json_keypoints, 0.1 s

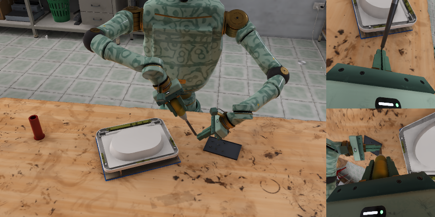R 514 25 208, 0 50 -87, 26 -84 -49, 33. L 512 115 77, 0 -73 -69, -100 0 -1, 2. Base. Camera 1470 75 937, -79 -10 -60, -12 99 0
{"right": {"points": [514.7, -35.3, 311.7, 507.6, 47.1, 220.7, 521.2, 2.7, 195.0]}, "left": {"points": [511.6, 202.1, 159.7, 501.2, 115.1, 77.0, 523.0, 115.0, 77.2]}, "base": [0.0, 0.0, 0.000]}

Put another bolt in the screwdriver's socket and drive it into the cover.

{"right": {"points": [514.4, -35.1, 311.0, 511.5, 33.7, 212.2, 516.7, 17.0, 202.4]}, "left": {"points": [511.5, 201.9, 159.9, 502.0, 115.0, 77.1, 522.0, 115.0, 77.3]}, "base": [0.0, 0.1, 0.000]}
